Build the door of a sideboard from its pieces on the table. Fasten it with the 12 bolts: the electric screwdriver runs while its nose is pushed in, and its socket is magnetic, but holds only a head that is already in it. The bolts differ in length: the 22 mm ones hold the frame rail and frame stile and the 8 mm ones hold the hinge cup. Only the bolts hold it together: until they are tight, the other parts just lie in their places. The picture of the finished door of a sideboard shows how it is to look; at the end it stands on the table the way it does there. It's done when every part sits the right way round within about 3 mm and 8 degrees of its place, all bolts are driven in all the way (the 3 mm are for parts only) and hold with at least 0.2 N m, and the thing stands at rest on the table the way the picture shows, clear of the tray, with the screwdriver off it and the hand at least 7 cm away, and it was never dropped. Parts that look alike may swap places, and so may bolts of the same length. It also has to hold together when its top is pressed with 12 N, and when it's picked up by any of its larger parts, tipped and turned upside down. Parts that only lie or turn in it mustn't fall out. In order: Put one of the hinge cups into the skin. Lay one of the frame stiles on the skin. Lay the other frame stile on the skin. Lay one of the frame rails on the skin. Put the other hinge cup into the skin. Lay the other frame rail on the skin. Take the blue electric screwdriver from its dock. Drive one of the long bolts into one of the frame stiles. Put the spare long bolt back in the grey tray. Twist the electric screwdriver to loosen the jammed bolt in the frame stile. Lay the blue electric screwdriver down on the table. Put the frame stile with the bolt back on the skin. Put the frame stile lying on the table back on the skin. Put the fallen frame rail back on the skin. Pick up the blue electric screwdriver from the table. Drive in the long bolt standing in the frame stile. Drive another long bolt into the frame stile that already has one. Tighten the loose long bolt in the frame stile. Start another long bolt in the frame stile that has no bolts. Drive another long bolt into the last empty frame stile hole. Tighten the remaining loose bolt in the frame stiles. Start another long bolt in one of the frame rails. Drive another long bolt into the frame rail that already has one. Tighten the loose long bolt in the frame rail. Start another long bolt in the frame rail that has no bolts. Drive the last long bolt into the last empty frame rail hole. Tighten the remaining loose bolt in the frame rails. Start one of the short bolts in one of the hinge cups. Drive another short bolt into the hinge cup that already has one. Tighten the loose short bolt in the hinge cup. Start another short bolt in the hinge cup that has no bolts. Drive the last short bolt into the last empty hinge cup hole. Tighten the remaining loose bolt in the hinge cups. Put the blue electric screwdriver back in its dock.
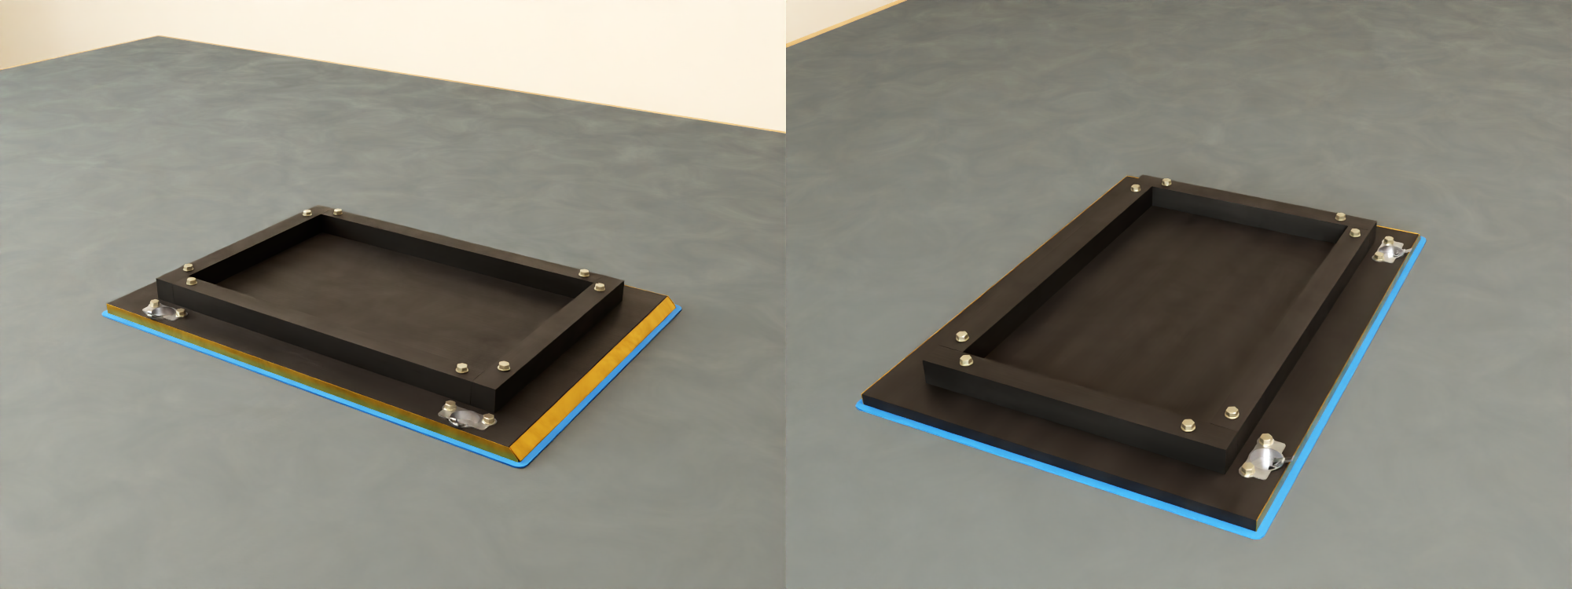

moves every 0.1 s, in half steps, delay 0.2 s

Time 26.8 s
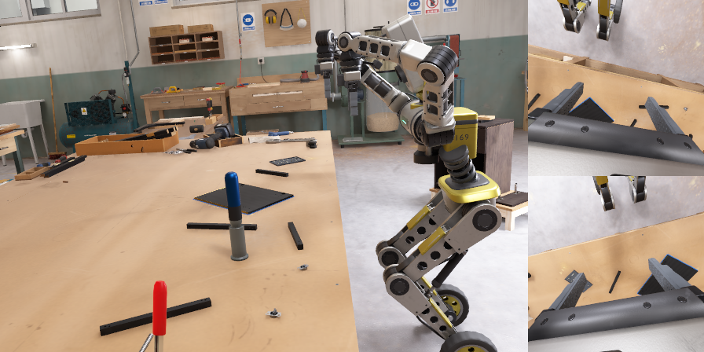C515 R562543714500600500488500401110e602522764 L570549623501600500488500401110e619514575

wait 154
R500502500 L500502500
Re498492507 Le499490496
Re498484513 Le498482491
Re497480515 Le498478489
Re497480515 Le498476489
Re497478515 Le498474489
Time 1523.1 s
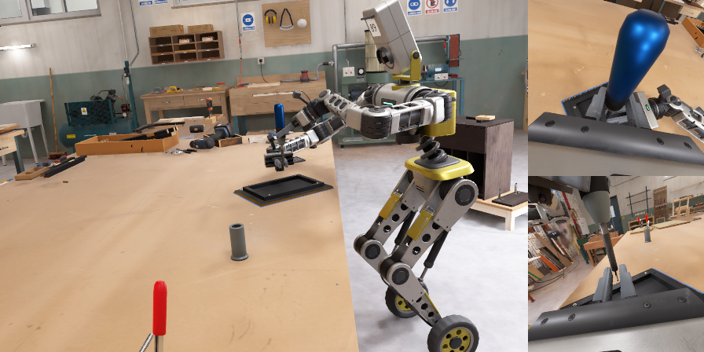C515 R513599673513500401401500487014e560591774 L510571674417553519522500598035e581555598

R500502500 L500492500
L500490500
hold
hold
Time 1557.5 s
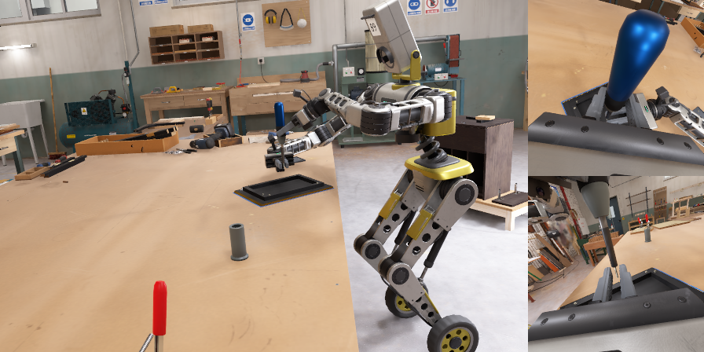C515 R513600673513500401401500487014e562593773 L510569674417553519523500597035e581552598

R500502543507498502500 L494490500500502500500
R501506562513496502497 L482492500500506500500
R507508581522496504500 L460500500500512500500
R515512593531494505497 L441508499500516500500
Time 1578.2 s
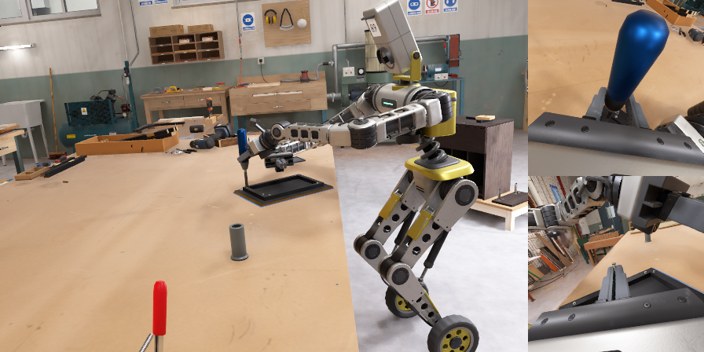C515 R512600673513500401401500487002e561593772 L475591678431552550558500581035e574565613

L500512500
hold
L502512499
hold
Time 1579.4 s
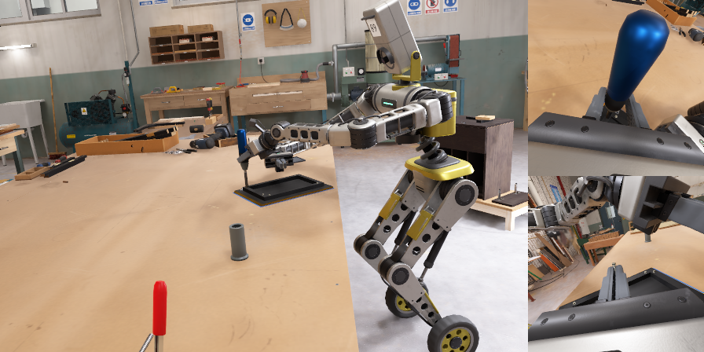C515 R512600673513500401401500487002e561593772 L474592678431552550558500581035e574565614

hold
L502514499
hold
L500514500
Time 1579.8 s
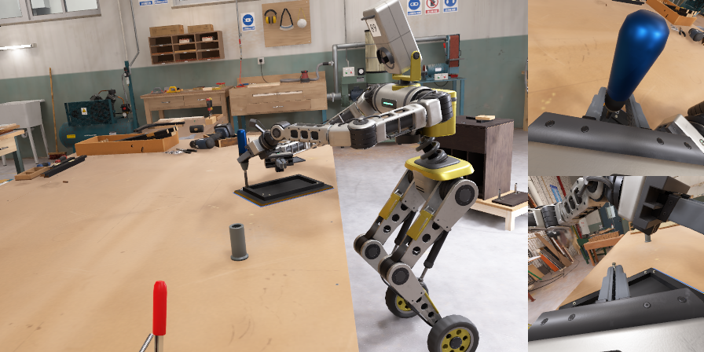C515 R512600673513500401401500487002e561593772 L474592678431552550558500581035e574565613

hold
hold
hold
hold
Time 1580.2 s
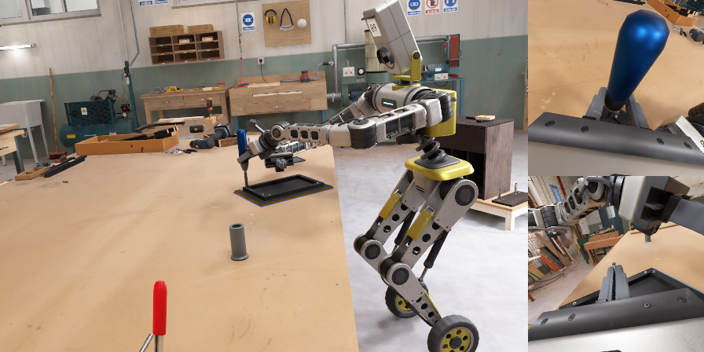C515 R513600673513500401401500487002e561593772 L474592678431552550558499582035e574565614

hold
hold
hold
hold
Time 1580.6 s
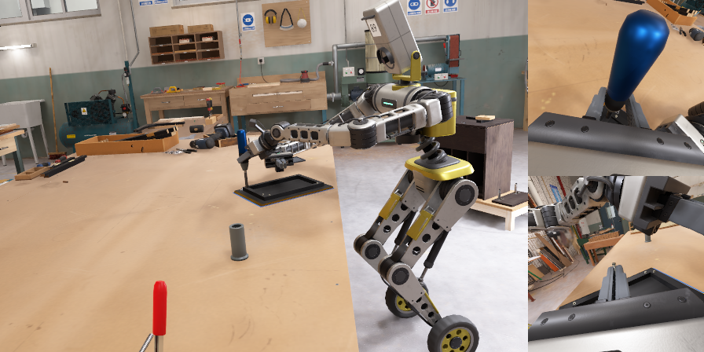C515 R512600673513500401401500487002e561593772 L474592678431552550558500581035e574565614

hold
hold
hold
hold
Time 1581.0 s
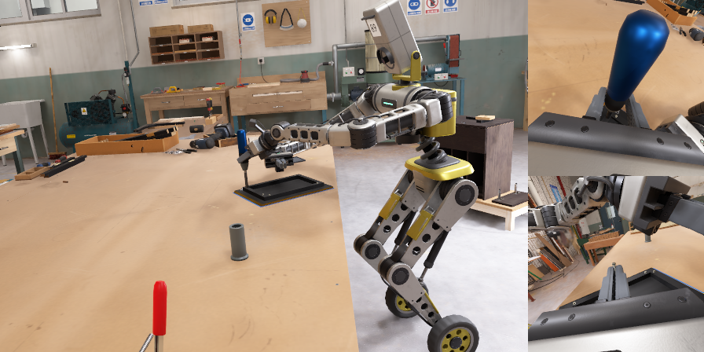C515 R512600673513500401401500487002e561593772 L474592678431552550558500581035e574565614

hold
hold
hold
hold
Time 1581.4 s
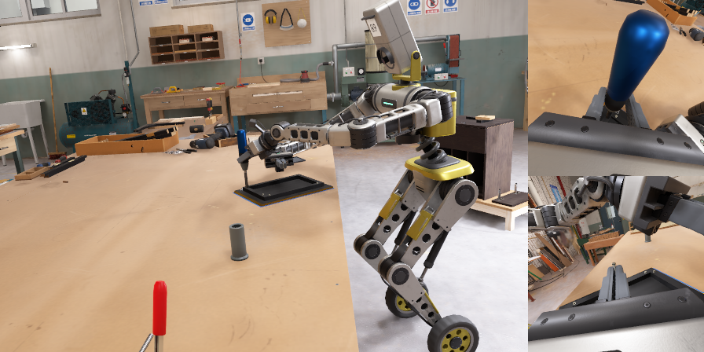C515 R512600673513500401401500487002e561593772 L474592678431552550558500581035e574565614

hold
hold
hold
hold
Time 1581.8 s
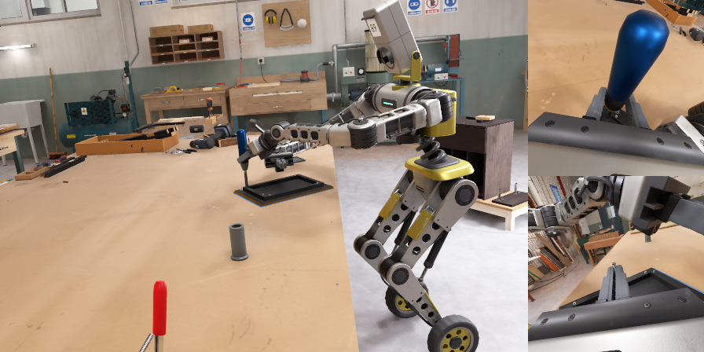C515 R512600673513500401401500487002e561593772 L474592678431552550558500581035e574565614

hold
hold
L500510500
L500506500
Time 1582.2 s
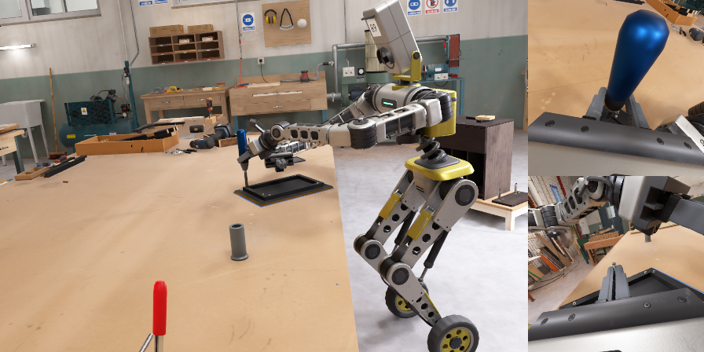C515 R512600673513500401401500487002e561593772 L474592678431552550558500581035e574565614

L500500500
L502492499499500498500
L502488499
L502484499
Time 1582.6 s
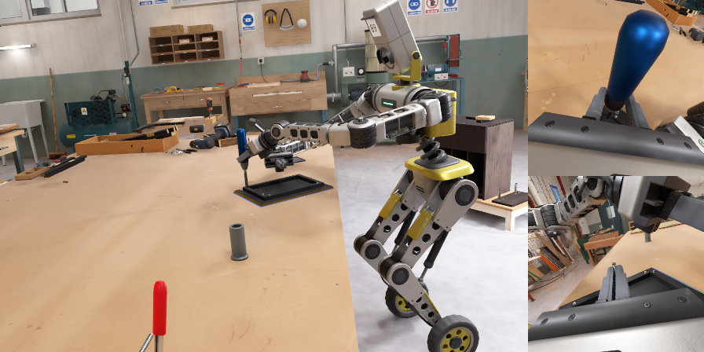C515 R512600673513500401401500487002e561593772 L474591678431553550558500581035e574564614

hold
L502482499
L502490499
hold
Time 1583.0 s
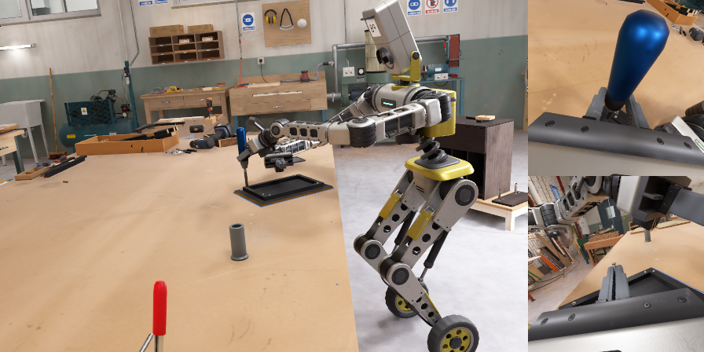C515 R512600673513500401401500487002e561593772 L474590678432554549558500581035e574563614

hold
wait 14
L500496500
L500488500
L503476497
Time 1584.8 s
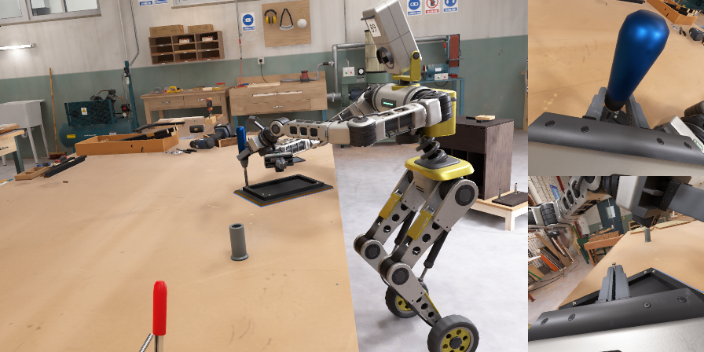C515 R512600673513500401401500487002e561593772 L474589678432554549558500581035e574563614

L508468488e503478485
L515464474
L526468456501498502500
L536478437
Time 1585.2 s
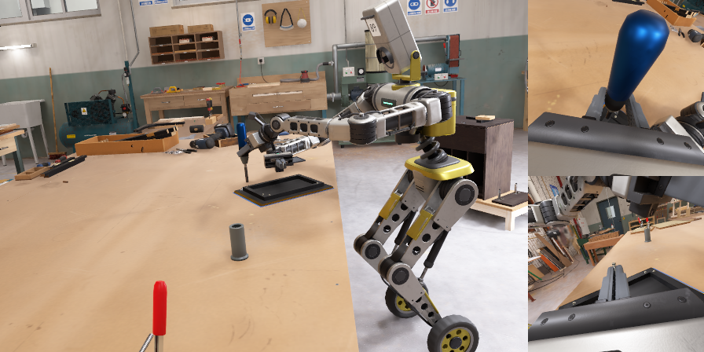C515 R512600673513500401401500487002e561593772 L475585676431554549558500581035e574561612

L540488423501498502500
L541496419501498502500
L540506423501498502500
L535512433
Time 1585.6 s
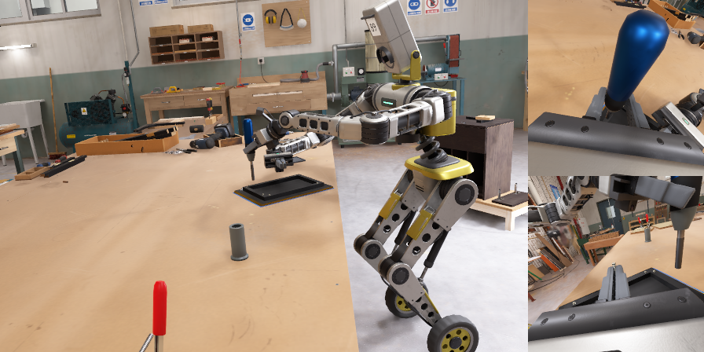C515 R512600673513500401401500487002e561592772 L483581663430552548557500582035e581559600

L523518453
L513520473500498500500
L506518489
L505512496
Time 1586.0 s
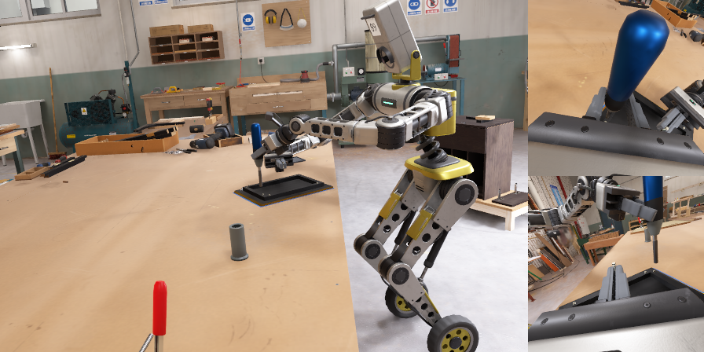C515 R512600673513500401401500487002e561592772 L489584651430552548556500583035e590561589

hold
hold
hold
hold
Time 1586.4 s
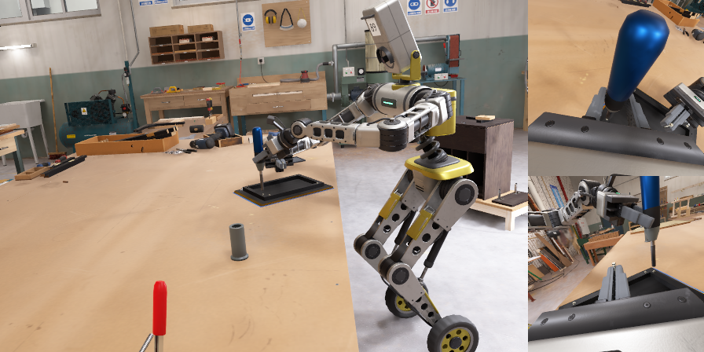C515 R512600673513500401401500487002e561592772 L490586650429552547556500583035e591562588

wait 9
L500500500
L500502500
L501504502
L501508502
L501508502
L500506500
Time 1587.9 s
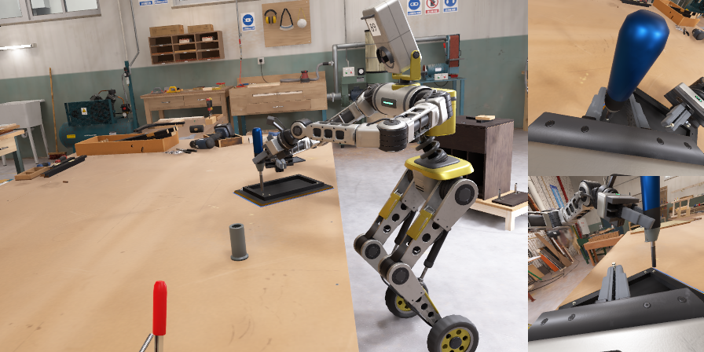C515 R512600673513500401401500487002e561592772 L489587650429552547556500583035e591563588

hold
hold
hold
hold
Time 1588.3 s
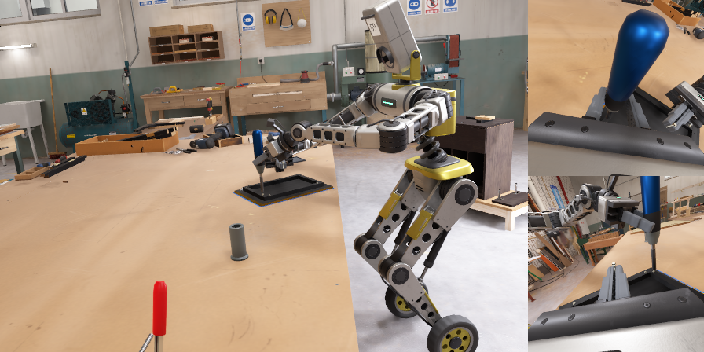C515 R512600673513500401401500487002e561592772 L489589650429552547556500583035e591564588

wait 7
L501500502
hold
L503502500
L502502499
L502504499
hold
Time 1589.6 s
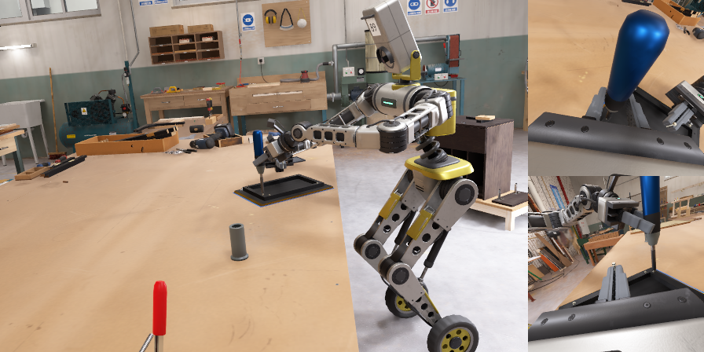C515 R512600673513500401401500487002e561592772 L490589650429552548556500583035e591564588

L503502500
L502502499
L500504500
L501506502
